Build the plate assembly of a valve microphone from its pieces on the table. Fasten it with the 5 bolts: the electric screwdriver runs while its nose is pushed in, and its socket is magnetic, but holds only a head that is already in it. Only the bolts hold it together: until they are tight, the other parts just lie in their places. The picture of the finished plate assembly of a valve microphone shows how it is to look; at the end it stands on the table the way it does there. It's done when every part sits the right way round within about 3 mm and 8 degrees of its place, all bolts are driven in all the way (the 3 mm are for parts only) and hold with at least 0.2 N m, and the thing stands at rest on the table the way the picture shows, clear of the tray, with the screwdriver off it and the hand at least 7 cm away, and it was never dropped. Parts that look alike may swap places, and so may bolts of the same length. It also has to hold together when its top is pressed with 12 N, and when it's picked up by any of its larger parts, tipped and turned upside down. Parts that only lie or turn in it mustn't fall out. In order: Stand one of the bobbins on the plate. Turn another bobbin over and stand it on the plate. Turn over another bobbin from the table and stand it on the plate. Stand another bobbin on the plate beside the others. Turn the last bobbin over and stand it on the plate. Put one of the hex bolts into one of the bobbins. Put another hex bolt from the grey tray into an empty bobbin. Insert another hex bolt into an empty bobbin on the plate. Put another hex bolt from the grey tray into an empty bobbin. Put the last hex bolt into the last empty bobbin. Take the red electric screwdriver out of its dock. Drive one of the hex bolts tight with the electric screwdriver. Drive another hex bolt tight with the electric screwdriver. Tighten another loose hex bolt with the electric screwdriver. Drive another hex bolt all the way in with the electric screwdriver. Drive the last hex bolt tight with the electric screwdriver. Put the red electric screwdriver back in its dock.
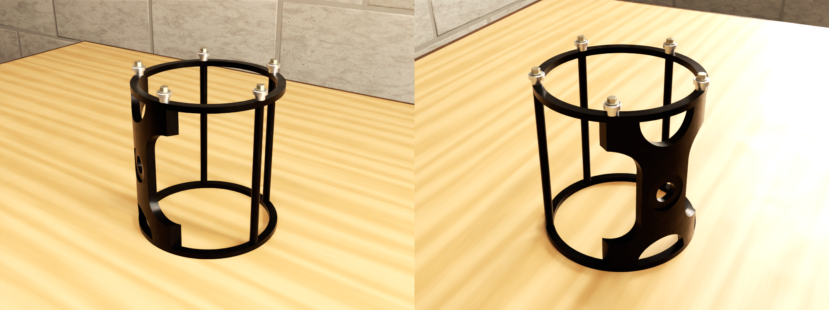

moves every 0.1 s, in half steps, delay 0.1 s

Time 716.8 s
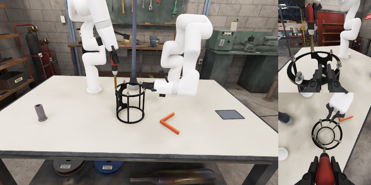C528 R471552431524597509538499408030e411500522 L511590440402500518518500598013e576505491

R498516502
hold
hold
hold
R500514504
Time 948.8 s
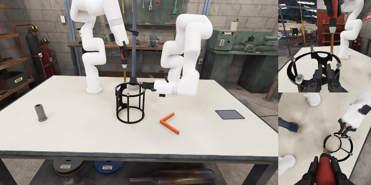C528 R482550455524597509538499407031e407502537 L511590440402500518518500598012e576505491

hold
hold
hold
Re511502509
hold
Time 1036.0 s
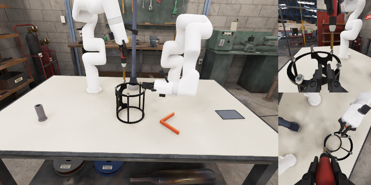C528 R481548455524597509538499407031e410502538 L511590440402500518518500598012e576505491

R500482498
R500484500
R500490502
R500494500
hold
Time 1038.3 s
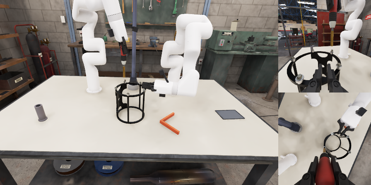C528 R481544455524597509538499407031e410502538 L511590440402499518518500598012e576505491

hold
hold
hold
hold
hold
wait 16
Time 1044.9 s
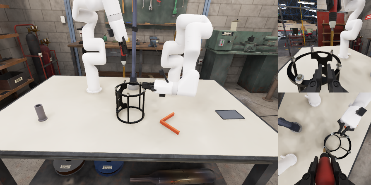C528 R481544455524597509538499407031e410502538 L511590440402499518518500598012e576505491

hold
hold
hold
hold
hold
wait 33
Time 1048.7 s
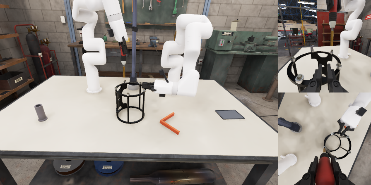C528 R481544455524597509538499407031e410502538 L511590440402499518518500598012e576505491

hold
hold
hold
hold
hold
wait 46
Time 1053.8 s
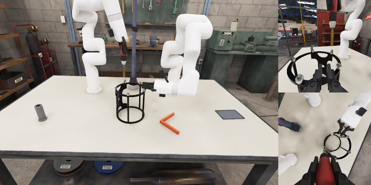C528 R481544455524597509538499407031e410502538 L511590440402499518518500598012e576505491

hold
hold
hold
hold
hold
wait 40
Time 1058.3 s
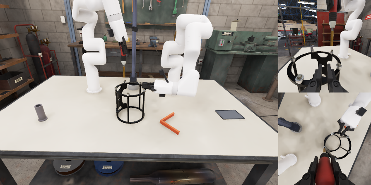C528 R481544455524597509538499407031e410502538 L511590440402499518518500598012e576505491

hold
hold
hold
hold
hold
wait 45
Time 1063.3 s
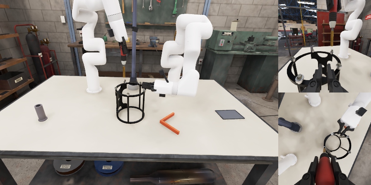C528 R481544455524597509538499407031e410502538 L511590440402499518518500598012e576505491

hold
hold
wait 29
R492496497 L502500502
R478488495 L502478502498500496500
R457482489 L500458502489498489500
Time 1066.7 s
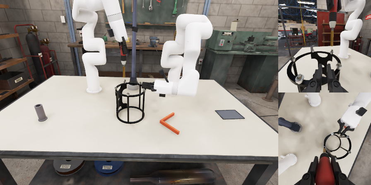C528 R480544455524597509538499408031e410502538 L511590440402500518518500598012e576505491

R433486485 L494450502474498476500
R415494482 L487458507466500466500
R407498480 L483464509463500461500
R403500477 L479470511461502459500
R405504477 L473478514461506459500
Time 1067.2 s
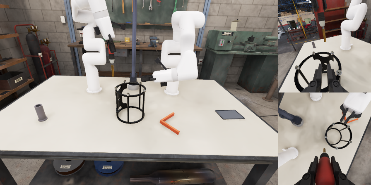C528 R462542450524597508538499407031e408503541 L509579441405526514519519596012e572500518

R407504478 L475484514463508459500
R405504479 L473488518463512457500
R407504480 L471488516463514455500
R419506480 L471492516467514456500
R427506481 L469492514469516456500
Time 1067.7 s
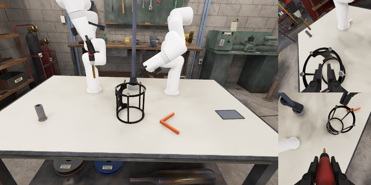C528 R436543445524597509538499407031e407504542 L502575445424565506540540582012e570503541

R437504484 L469494516471520456500e482512529
R451502487 L471496518473522454500
R463500489 L471494518475522454500
R476500492 L469496518479522454500
R490498497 L465496520483522457500
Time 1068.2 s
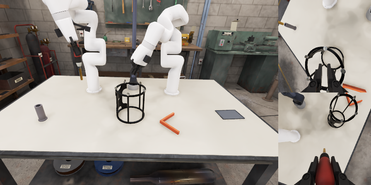C528 R420545440524597509538499407031e407503539 L494573449458590496571536561012e565506548

L460502523486520463500
L462508521490514473500
L469518518495508484500e483498489
L479524511
L494522504
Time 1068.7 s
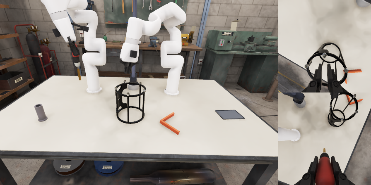C528 R418545440524597509538499407031e407502538 L484575455485598489587519545012e561506544

L500512502500500500500
hold
hold
hold
hold
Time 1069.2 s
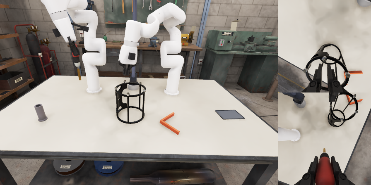C528 R418545440524597509538499407031e407503538 L483578455485598489588518545012e560506543

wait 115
L500502498
L498514498
L496528498
L494532498
L494528496
L496524498
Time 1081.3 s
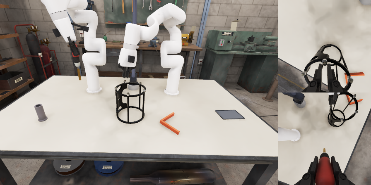C528 R418545440524597509538499407031e407503538 L482583455485598490588518545012e560505541

L498516498
L500508500
hold
L500500500
hold
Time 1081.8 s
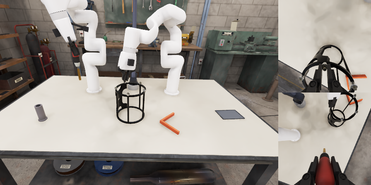C528 R418545440524597509538499407031e407503538 L482586455485598489588518545012e560504539

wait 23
L500500500500500500488
hold
hold
hold
hold
hold
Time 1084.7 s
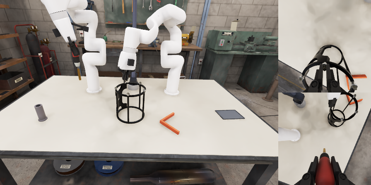C528 R418545440524597509538499407031e407503538 L482586455485598489588518545008e560504539

hold
hold
hold
hold
hold
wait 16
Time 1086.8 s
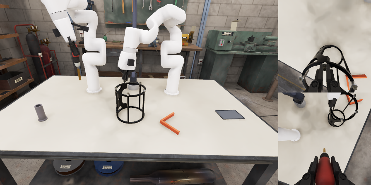C528 R418545440524597509538499407031e407503538 L482586455485598489588518545007e560504539

hold
hold
hold
hold
hold
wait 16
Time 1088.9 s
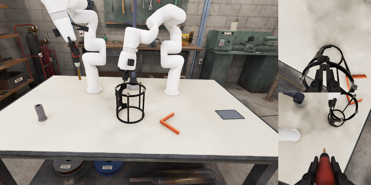C528 R418545440524597509538499407031e407503538 L482586455485598489588518545007e560504539

hold
hold
hold
hold
hold
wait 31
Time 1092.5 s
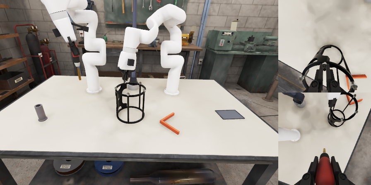C528 R418545440524597509538499407031e407503538 L482586455485598489588518545007e560504539

hold
hold
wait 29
L500500500500498500500
L500500500502484502500
L500500500504470504500
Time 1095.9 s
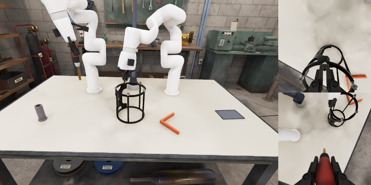C528 R418545440524597509538499407031e407503538 L482586455485598489587518545007e560504539

L500500500506464504500e487506513
L500500500506462502500
L500500500506462504500
L500500500506462504500
L500502500506464504500
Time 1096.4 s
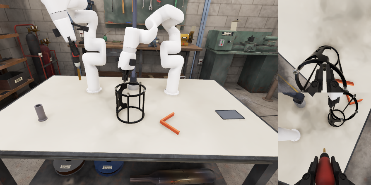C528 R418545440524597509538499407031e407503538 L482586454485598489567518572007e557506542

L500502500506464504500e485508513
L500502500506462504500
L500500500506464502500
L500500500506462502500
L500500498506462504500
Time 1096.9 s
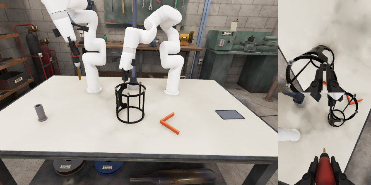C528 R418545440524597509538499407031e407503538 L482586455485598490537515592007e554508544

L500500500506462504500
L500500500504464504500e485512517
L500500500504464504500
L502500500506464504500
L500500500506462504500
